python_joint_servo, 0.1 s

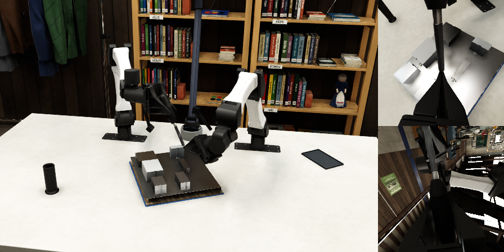R joints 26 -17 137 -36 51 1, 368 -30 264, 42 90 8, -90 43 -4, 32. L joints 17 34 73 72 42 69, 403 33 147, -21 -71 -67, -82 50 -28, 1. Camera 1689 209 791, -91 -12 -40, -14 99 2
right.servo_j([0.455, -0.294, 2.394, -0.636, 0.896, 0.025])
right.gripper.move(0.032)
left.servo_j([0.300, 0.599, 1.281, 1.248, 0.736, 1.208])
left.gripper.move(0.001)

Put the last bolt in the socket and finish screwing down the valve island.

right.servo_j([0.456, -0.296, 2.395, -0.634, 0.904, 0.025])
right.gripper.move(0.022)
left.servo_j([0.301, 0.608, 1.262, 1.257, 0.736, 1.209])
left.gripper.move(0.000)
